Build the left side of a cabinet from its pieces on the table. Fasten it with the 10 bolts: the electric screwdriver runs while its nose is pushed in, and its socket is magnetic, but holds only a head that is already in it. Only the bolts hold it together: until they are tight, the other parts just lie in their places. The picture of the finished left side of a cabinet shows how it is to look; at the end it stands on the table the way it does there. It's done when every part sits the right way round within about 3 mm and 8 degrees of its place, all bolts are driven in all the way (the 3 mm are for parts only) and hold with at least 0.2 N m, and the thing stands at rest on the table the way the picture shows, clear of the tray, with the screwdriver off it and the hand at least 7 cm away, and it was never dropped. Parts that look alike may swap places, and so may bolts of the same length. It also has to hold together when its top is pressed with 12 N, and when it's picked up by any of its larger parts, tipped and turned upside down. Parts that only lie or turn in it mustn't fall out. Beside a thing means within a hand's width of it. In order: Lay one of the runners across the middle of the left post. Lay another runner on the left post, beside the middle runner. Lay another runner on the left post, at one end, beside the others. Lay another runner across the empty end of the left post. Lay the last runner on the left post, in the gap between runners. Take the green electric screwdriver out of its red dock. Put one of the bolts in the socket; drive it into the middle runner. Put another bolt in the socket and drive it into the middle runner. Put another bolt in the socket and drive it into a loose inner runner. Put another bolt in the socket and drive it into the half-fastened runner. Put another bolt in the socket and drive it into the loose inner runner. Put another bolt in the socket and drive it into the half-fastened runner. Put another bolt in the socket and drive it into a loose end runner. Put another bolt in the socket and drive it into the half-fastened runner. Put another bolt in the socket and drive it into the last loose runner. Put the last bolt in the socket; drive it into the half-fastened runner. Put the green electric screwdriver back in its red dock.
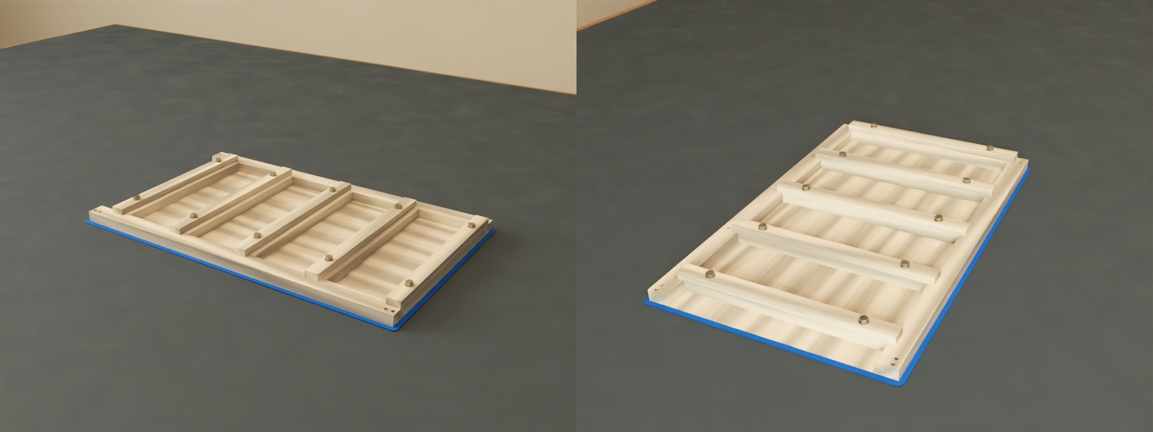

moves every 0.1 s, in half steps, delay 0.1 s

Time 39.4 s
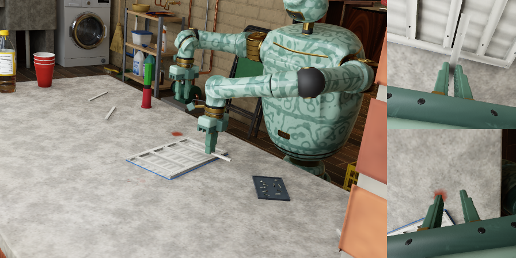C520 R498632709501600500580499560031e504585781 L524652623501600500562500578011e587578593

B516452500
B516453501
B514460501
B510471500
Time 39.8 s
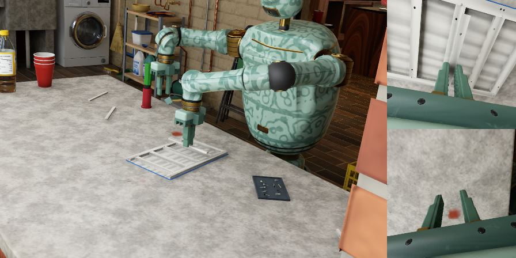C520 R480633721502600500580499560031e487585793 L506653635501600499562500578011e570578605

B505485500
hold
hold
hold
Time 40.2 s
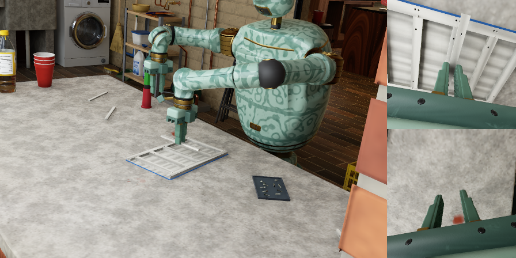C520 R477632722501600500580499560031e483585795 L503652637501600499562500579011e567578607

R498500502
hold
hold
hold
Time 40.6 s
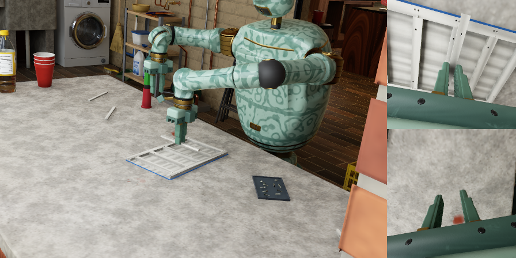C520 R477632723501600500580499560031e483585795 L503652637501600499562500578011e566578607

hold
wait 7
L502502498
L504510494
L507518490
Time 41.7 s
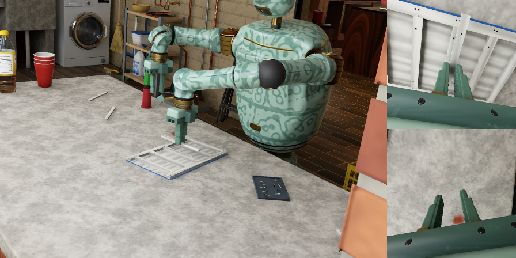C520 R477632723501600500580499560031e483585795 L503653636501600499562500578011e567579607

L509522486
L507524486
L505520490
L504514496
